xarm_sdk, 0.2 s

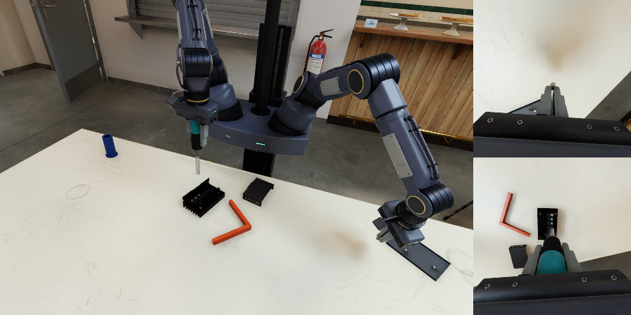R 436 -83 1011, 2 0 -100, -18 -98 0, 33. L 426 504 823, -29 -5 -96, -82 -50 27, 3. Base. Camera 1037 223 1420, -78 -24 -57, -33 94 6
right.set_servo_cartesian([435.9, -83.2, 1010.8, -179.9, -1.2, -10.6])
right.set_gripper_position(257)
left.set_servo_cartesian([426.3, 503.7, 823.4, 164.0, 5.9, -60.1])
left.set_gripper_position(22)
base.move(0.0, 0.0, 0.0)

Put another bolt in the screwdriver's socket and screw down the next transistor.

right.set_servo_cartesian([435.8, -83.1, 1011.8, -179.9, -1.2, -10.6])
right.set_gripper_position(1)
left.set_servo_cartesian([434.0, 447.1, 825.1, 159.9, -2.2, -65.7])
left.set_gripper_position(0)
base.move(0.0, 0.1, 0.0)
